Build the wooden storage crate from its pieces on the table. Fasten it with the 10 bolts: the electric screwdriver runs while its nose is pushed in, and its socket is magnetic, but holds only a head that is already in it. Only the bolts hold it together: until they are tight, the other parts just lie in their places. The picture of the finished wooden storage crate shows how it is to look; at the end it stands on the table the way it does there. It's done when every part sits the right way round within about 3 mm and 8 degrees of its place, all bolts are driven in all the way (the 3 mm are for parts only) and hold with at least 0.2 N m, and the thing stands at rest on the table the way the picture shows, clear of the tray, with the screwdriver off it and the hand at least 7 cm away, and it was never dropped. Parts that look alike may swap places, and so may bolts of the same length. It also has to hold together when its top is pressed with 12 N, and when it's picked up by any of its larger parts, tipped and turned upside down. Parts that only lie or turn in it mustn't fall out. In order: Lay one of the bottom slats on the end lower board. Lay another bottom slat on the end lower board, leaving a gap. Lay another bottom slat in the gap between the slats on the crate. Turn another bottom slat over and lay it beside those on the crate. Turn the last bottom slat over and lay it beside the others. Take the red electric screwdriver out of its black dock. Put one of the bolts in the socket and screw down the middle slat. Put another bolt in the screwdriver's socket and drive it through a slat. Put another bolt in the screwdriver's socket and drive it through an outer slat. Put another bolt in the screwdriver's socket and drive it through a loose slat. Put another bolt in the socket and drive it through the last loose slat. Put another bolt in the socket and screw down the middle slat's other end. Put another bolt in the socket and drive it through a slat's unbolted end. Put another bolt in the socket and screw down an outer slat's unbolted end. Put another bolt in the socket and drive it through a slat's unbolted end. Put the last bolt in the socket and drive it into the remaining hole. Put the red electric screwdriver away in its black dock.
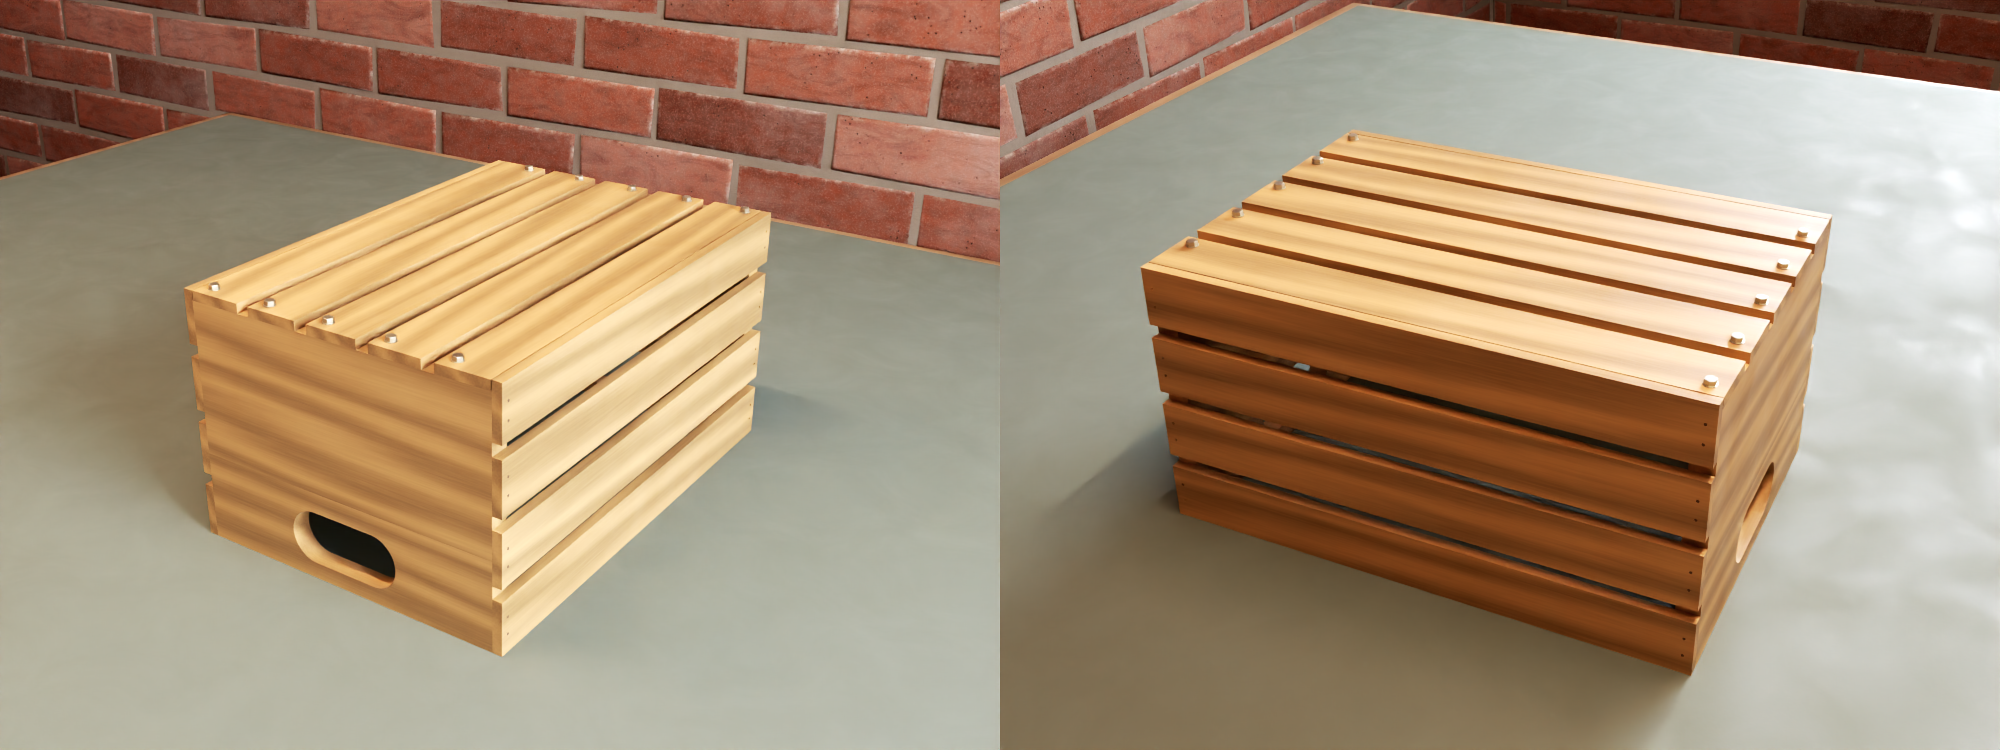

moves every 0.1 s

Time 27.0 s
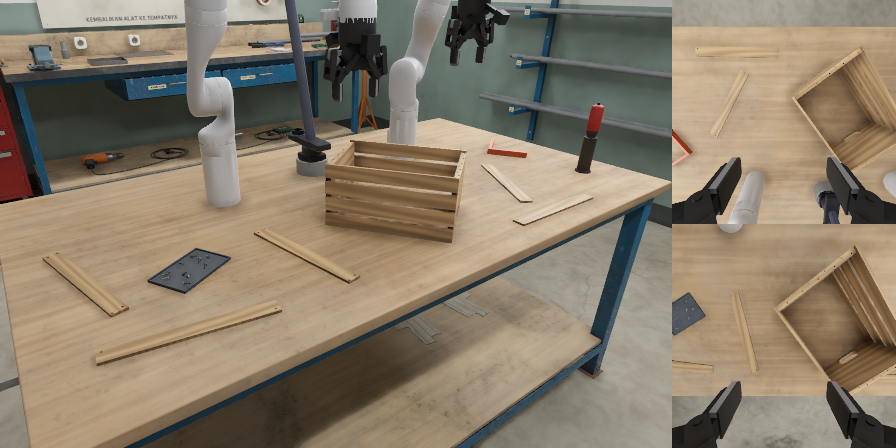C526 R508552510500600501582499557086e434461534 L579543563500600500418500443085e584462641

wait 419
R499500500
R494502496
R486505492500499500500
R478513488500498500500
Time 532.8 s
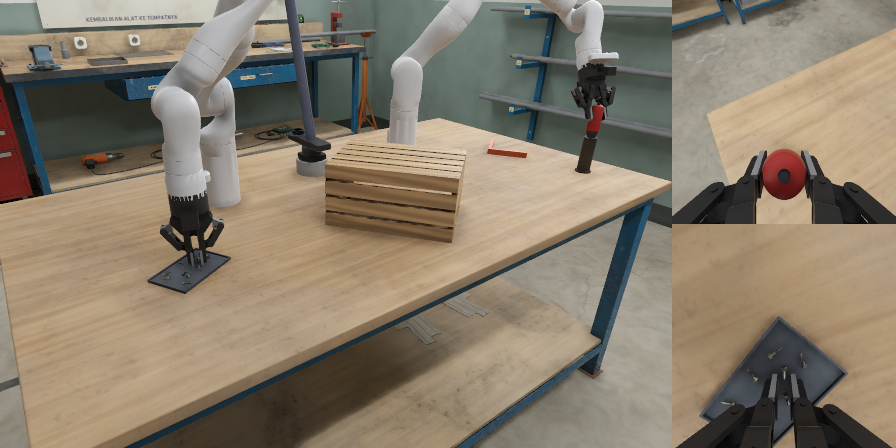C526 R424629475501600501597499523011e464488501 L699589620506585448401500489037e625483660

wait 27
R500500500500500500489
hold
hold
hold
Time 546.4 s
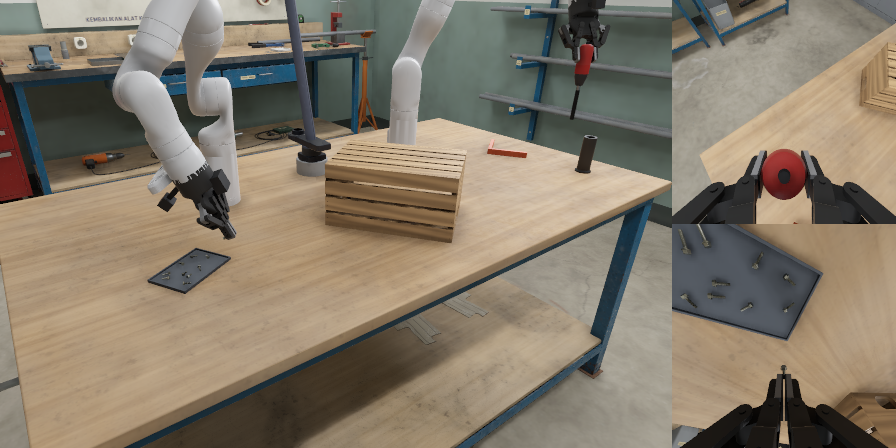C526 R442614477539591513499486599002e435476503 L668543599498585447400500505037e594464653

R513497502493478489500 L455490470500508500500
R513497502492479489500 L456493470500508500500
R514496502492479488500 L455492470500508500500
R514497503491479488500 L455492470501508501500
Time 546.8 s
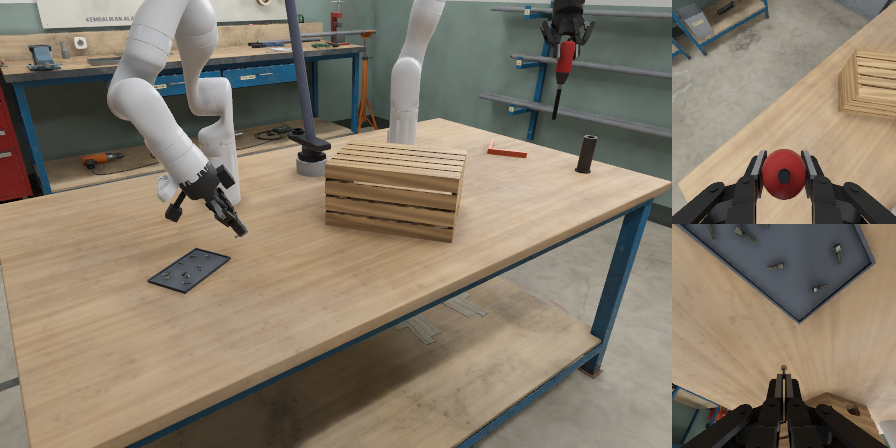C526 R447613478549586517467501594002e429477500 L649540586492585448401500517037e582460651

R514497503490480488500 L456492470500507500500
R514496503490481488500 L457495470500507500500
R514496502489481488500 L457496471500507500500
R514497502489481488500 L456497470500507500500
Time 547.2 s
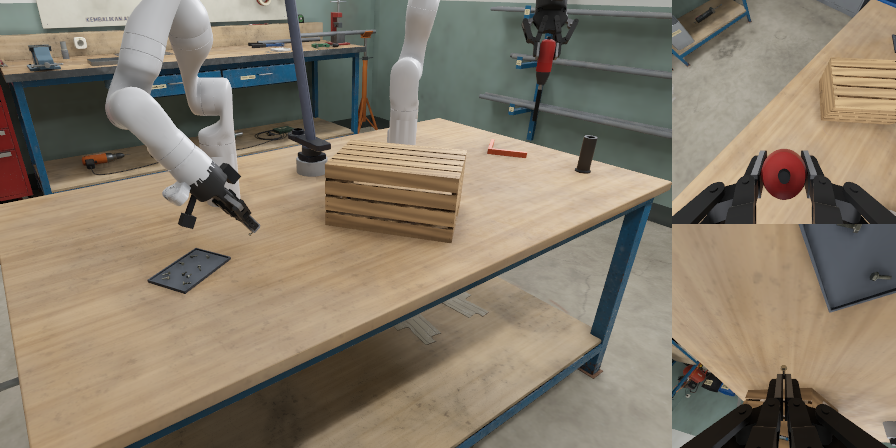C526 R453611479558579519443523579002e423478498 L630538574486585450404500527037e573458651

R513498502489482488500 L456498470500507500500
R514498503488482487500 L456498471500507500500
R514498503487482487500 L455498472500507500500
R514498502487483487500 L454497472500507500500
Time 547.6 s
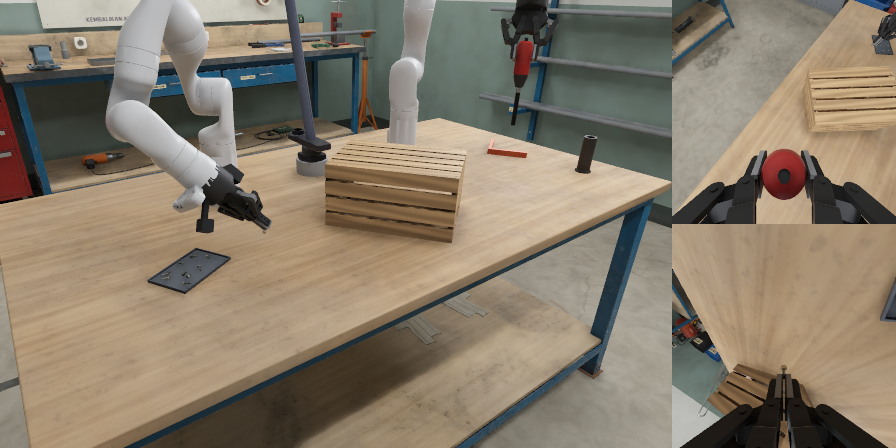C526 R459610480566572522431547555002e417482494 L610538561481585452407501537037e567458651

R513498502487484487500 L454498472500508500500
R514498503486484486500 L456498471499507500500
R514498503485485486500 L456499470499507500500
R514498503485485487500e489511489 L457500470500507500500
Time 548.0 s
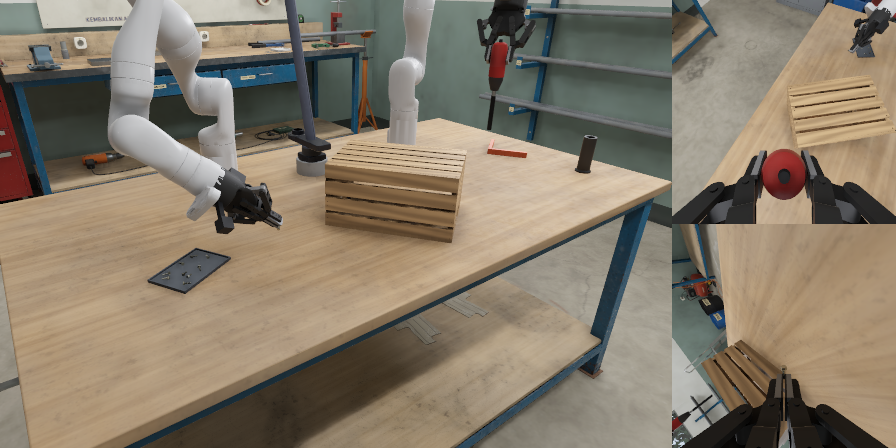C526 R465610481574563524432569525002e410486490 L591538549476585454411501546037e565457650

R514498503485486486500 L457501471500507500500e509501492
R515497503485486486500 L456502471500507501500
R514498503485487486500 L456502471499507500500
R514498503484487486500 L456503471500507500500
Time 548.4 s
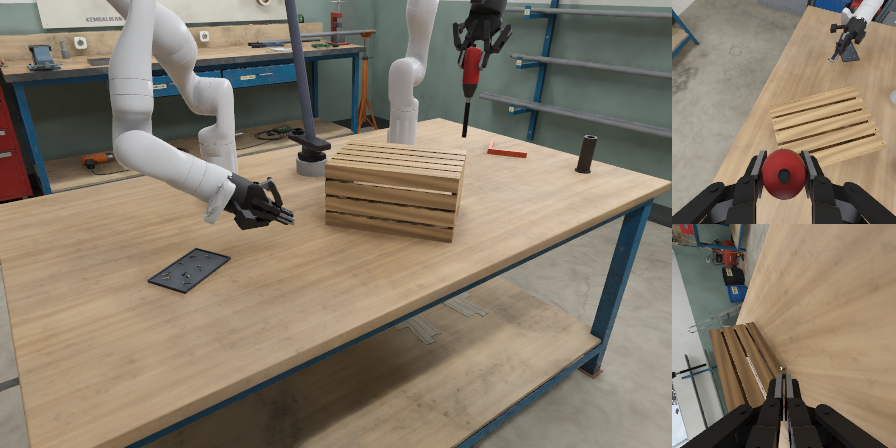C526 R471609482579555526444583498002e405491485 L575539538472586457416500554037e569458645

R514498502483488486500 L455502471500507500500
R514498502483489486500 L455503470500507500500
R514499503483489485500 L456503470499507500500
R514499503483490485500 L456504470499508500500
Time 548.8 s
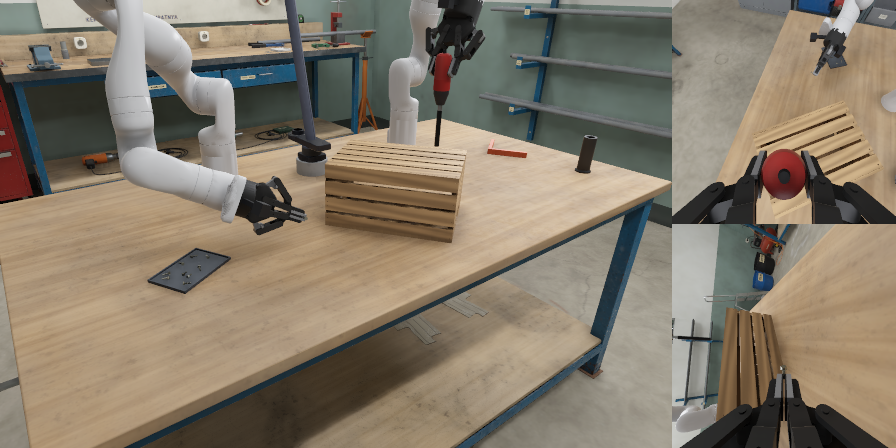C526 R478608483586543528468588464002e399498481 L553541524467586460423500564037e573460635

R514499503482490485500 L456504471499508500500
R513499503482491485500 L456506472500508500500
R513498503482492485500 L456507472500507500500
R513498503482492485500 L455509472500507501500
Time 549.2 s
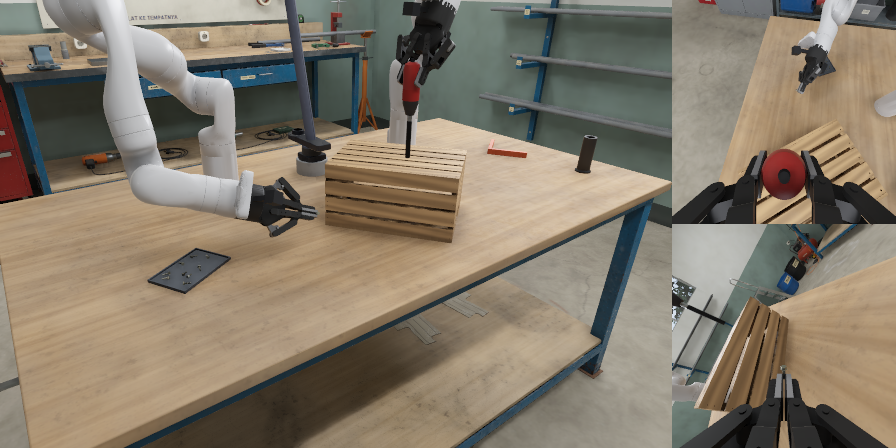C526 R484607484590532530492578438002e392507476 L534544512463586465431500572037e574465619

R513499503481493484500 L456509473499508501500e498516462
R512500504481493484500 L459509473499508500500
R512499504481494484500 L463509475499507500500
R513498504480495484500 L466509478499506500500
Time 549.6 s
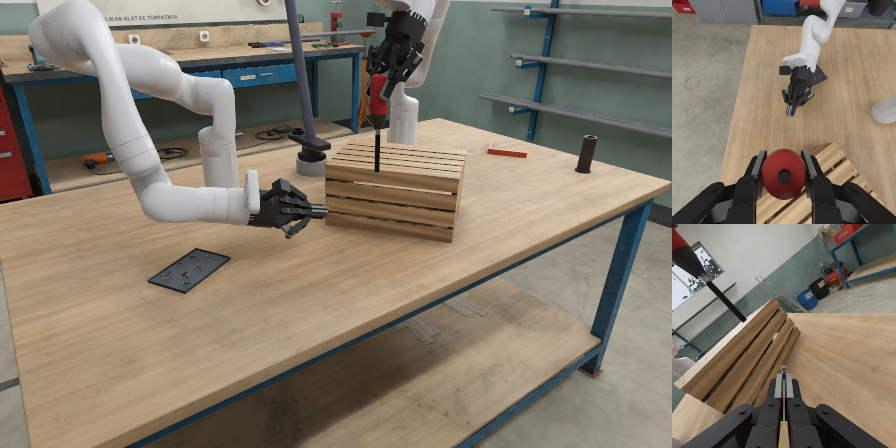C526 R489607485593521531513560421002e385519472 L518548502459586469439500579037e571472603

R513499504480496484500 L473510481500504500500
R512499503480497484500e489530492 L477510483500503501500
R512499503480497484500 L482510487
R514499505480497484500 L486510490499501500500
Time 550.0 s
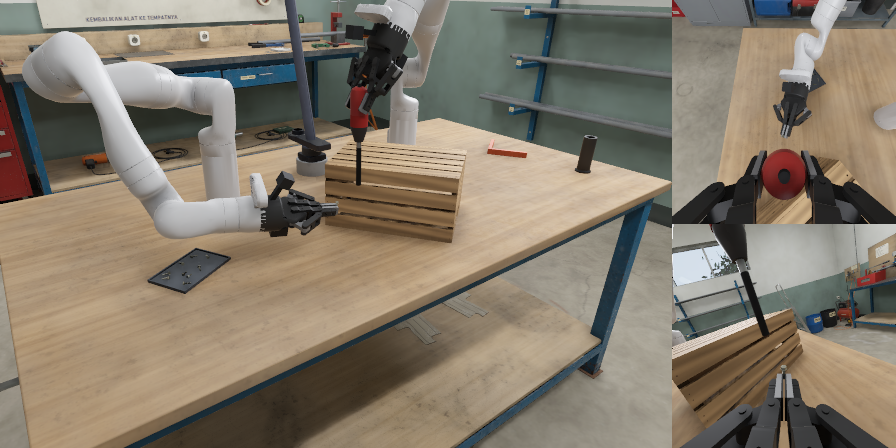C526 R495606487594507532530524407002e380532469 L507553495458586471443500582037e566478593

R517501507481498485500 L492507494
R519501509483499487500e489540495 L498506499
R516501509490500492500e489531499 L502502500
R510500507e492518500
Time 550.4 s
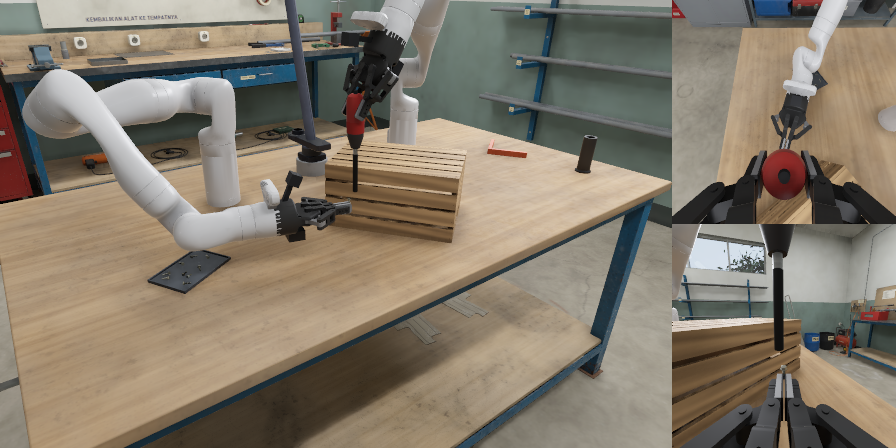C526 R502607491594499533533500405002e376547467 L506556494458586471443500582037e565479591

R507499506e495510501
R505499503e495507501
R503500502
hold
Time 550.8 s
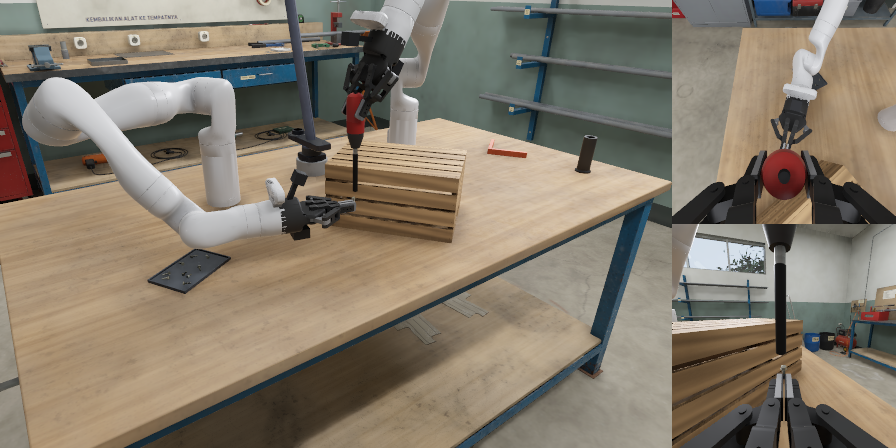C526 R504607492595499532532500405002e374551467 L506556494458586471443500582037e565479591

hold
hold
hold
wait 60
R500500500500500500507 L499501499
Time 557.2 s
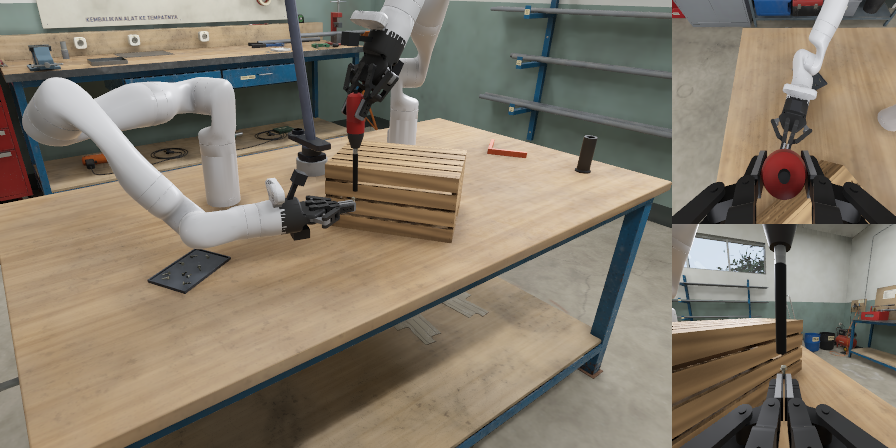C526 R504607492595499533533500405002e374551467 L506556494458586471443500582037e565479591

L497504497
L497507497
R500499500 L499505498
L500503499
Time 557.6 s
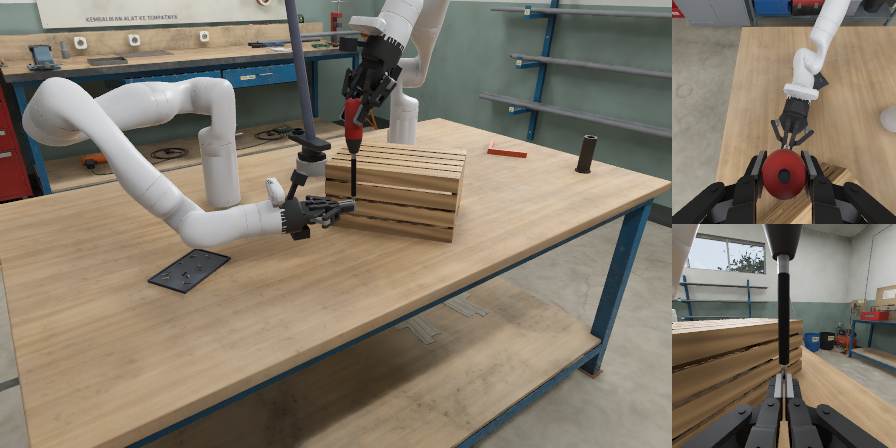C526 R504606492595499533533500405002e374551467 L505558492458586471443500582037e565480590

L500503500
L500504501
L500505500
L500506500
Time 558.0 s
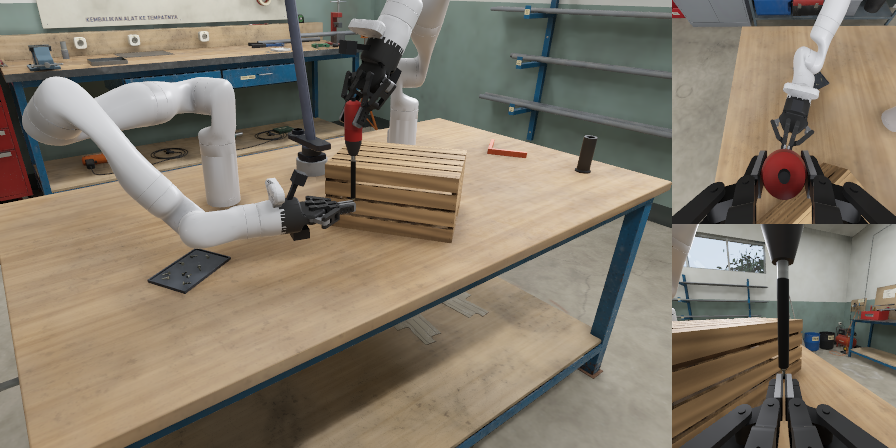C526 R504607492595499532532500405003e374550467 L505560492458586470443500582037e565480590

L500508500
L500506501
L500502501
hold
hold
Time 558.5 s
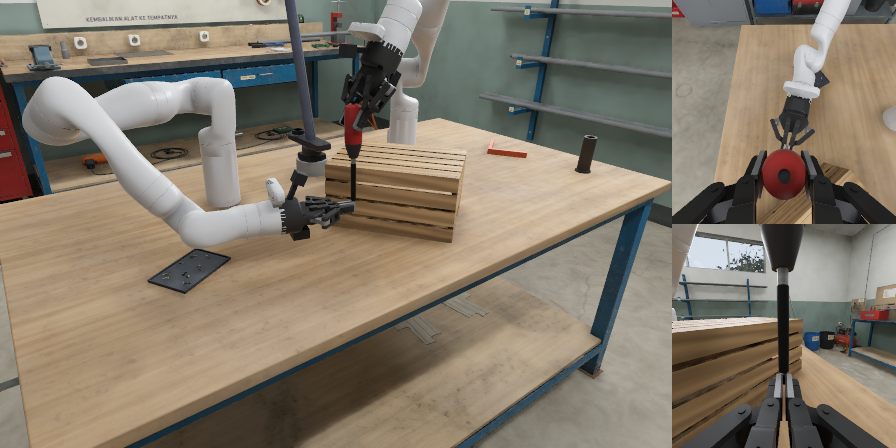C526 R504607492595500533533500405003e374550467 L505561493458586470443501582037e565480590

R500498500500500499490
hold
L500502500
hold
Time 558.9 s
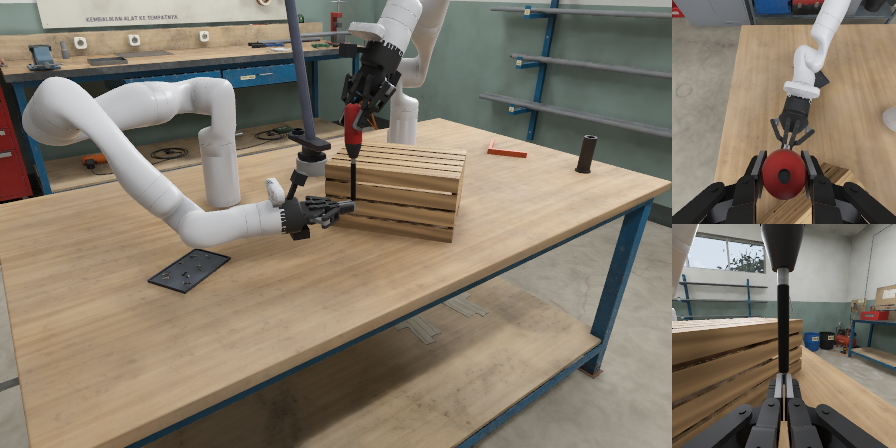C526 R504607492595499532532500405002e374550467 L505561493458586470443501582037e565480590

hold
L500503500
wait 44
L500504500
L500505500
L500507500
L500507500
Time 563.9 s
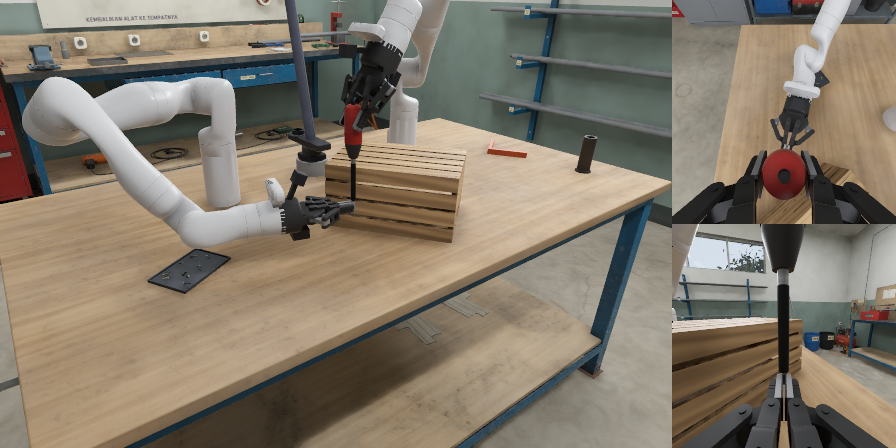C526 R504607492595499532532500405002e374550467 L505561493458586470443501582037e565480590

R501498501
L501506500
L499506500
hold
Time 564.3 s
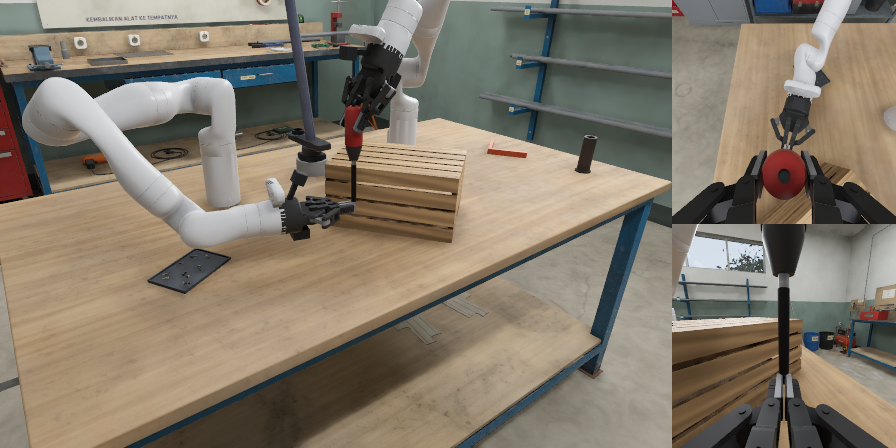C526 R504607492595499532532500405002e374551467 L505562492458586471443500582037e565480589

L498503500
L499500500
L500499500
L500500500
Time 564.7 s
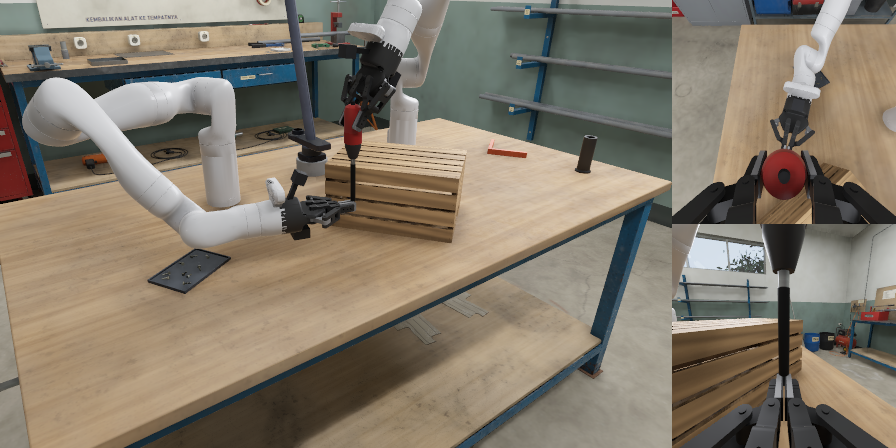C526 R504606492595499532532500405002e374551467 L505561492458586471443500582037e565480589

hold
hold
hold
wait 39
R500499500500500500514
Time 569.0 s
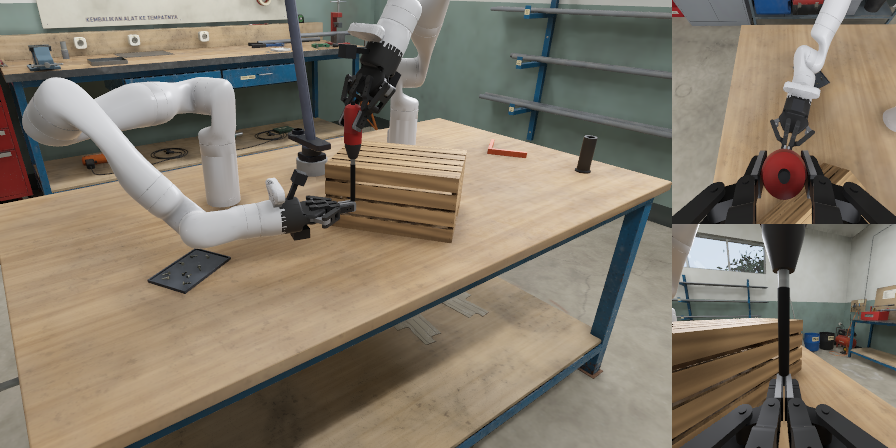C526 R504607492595499532532500405002e374551467 L505561492458586471443500582037e565480589

R500499500500500500513
hold
hold
hold
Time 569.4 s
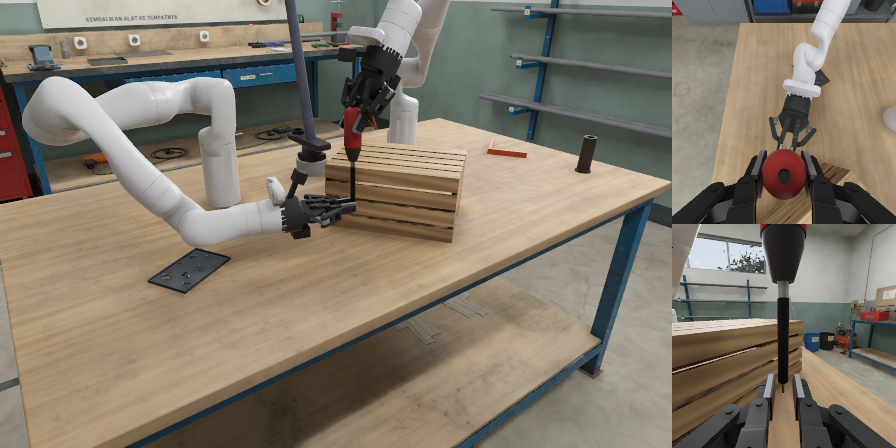C526 R504606492595499532532500405019e374550467 L505562493458586471443500582037e565481589

hold
hold
hold
hold
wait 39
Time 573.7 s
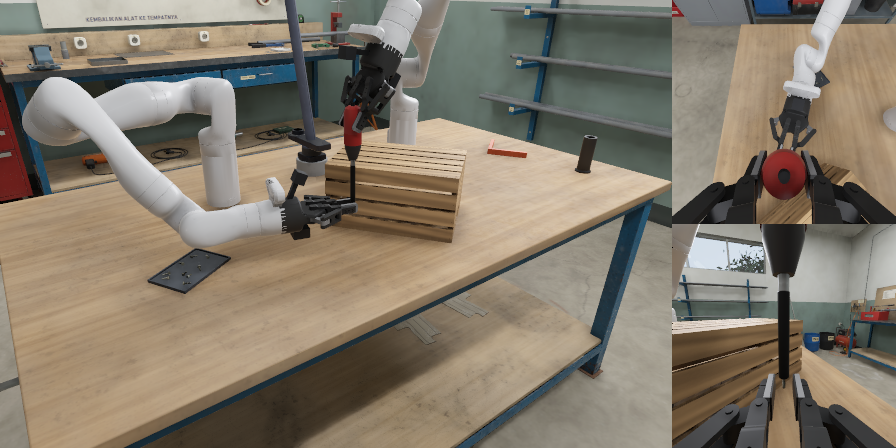C526 R504606492595499532532500405019e374550467 L505562492458586471443500582037e565480589

hold
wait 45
R498500499 L500498500
R491501497 L500493500
R482500493500500502500 L503486501
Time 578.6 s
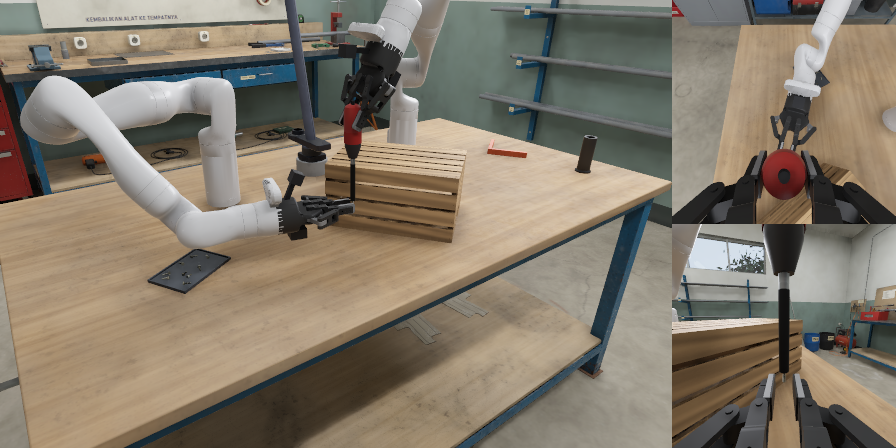C526 R501607491595499532532500405019e373550468 L505560492458586471443500582037e565480589

R472498491501501508500 L512477506499500501500e510493511
R464494491502502514500 L523473512499500502500
R460495491502503520500 L535474516499500502500
R459497490503504524500 L541478520499500503500
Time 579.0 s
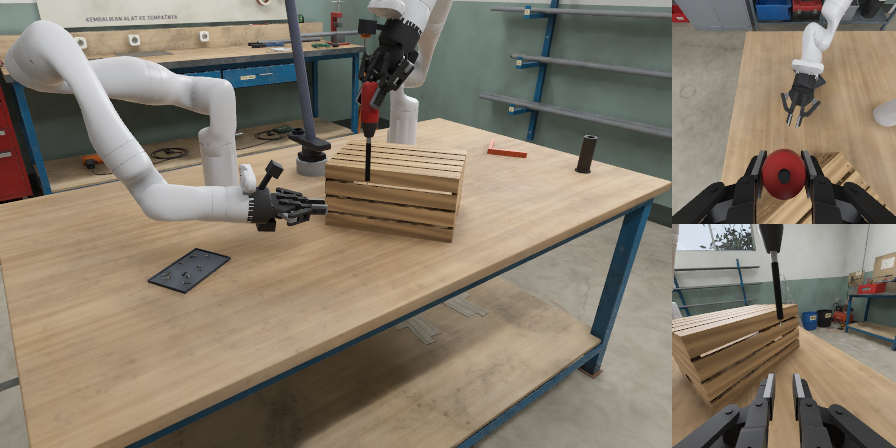C526 R486605487594520529528510404019e369528476 L516550498456584469443500582037e571476597

R458500489503505526500 L545482521498500503500
R456502490503506526492 L547484522498500503500
R455502492503507526500 L548487523499500503500
R453502493503509526500 L551488522499500503500e525494528
